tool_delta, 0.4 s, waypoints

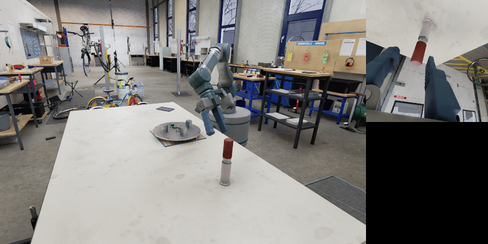R 170 315 798, 38 78 -50, 79 1 61, 60. Base. Camera 530, 0 33 94, 100 -1 0

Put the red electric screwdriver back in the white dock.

R500500498500501500500 B500500500
